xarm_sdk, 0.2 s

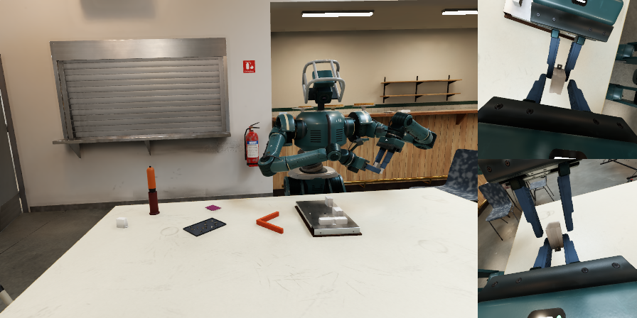R 432 97 183, -1 91 -42, 100 0 0, 22. L 432 117 206, 0 -42 -91, -100 0 0, 43. Base. Camera 1568 -572 467, -98 6 -18, 7 100 -4
right.set_servo_cartesian([432.3, 96.7, 183.1, -179.8, -65.1, 90.1])
right.set_gripper_position(169)
left.set_servo_cartesian([431.8, 117.2, 206.4, 179.8, -24.6, -89.7])
left.set_gripper_position(328)
base.move(0.0, 0.0, 0.0)

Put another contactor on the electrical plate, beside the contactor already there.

right.set_gripper_position(107)
left.set_servo_cartesian([432.5, 116.1, 204.4, 179.8, -24.7, -89.6])
